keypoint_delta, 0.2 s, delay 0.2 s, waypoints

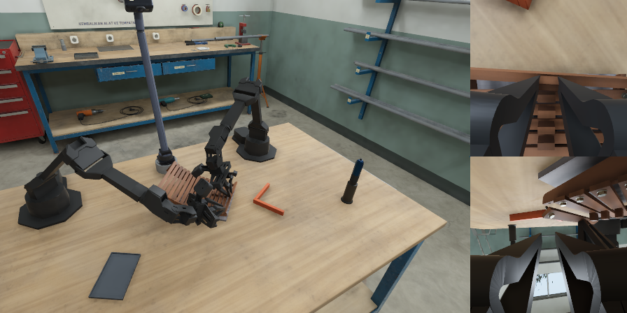R -22 676 703, 71 39 58, -63 0 77, 13. L 1 695 804, 31 95 -8, -23 -1 -97, 17. Camera 751, 2 54 84, 100 -4 0

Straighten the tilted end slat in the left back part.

R499500501499501499499501499 L520493496468509517463509499
